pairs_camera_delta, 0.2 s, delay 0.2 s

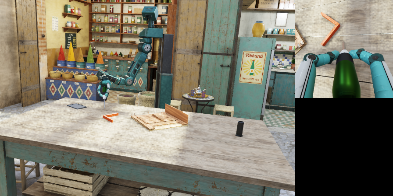R -345 -20 2044, 3 91 -42, -70 32 64, 25, tips 0 -19 151, 19 11 151, -18 11 151. Base. Camera 605, 5 -97 -23

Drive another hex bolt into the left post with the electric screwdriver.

position x=-59 y=-2 z=+78 rotation rx=-10.0 ry=+9.1 rz=+7.1 grip=-15 thumb thumb_x=+1 thumb_y=+21 thumb_z=-12 index index_x=-39 index_y=-12 index_z=-27 middle middle_x=+39 middle_y=-11 middle_z=-26
